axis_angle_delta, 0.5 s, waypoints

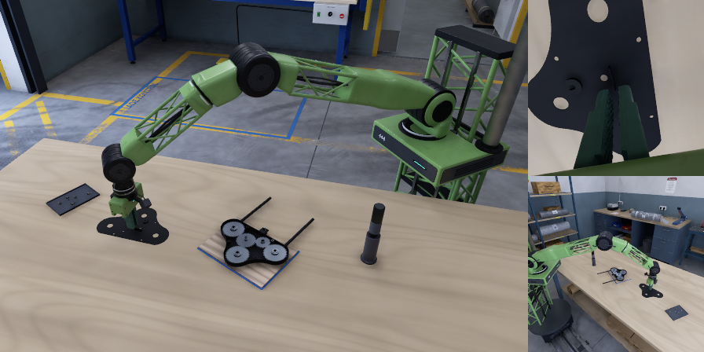R 1123 -80 14, 0 0 -100, 66 75 0, 9. Base. Camera 1170 986 923, -35 -73 -59, -91 42 0

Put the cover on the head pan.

position: 0.0 0.0 -1.7; rotation: 0.07 0.00 1.00 0.8; gripper: 0.9
base: 0.0 0.0 0.0
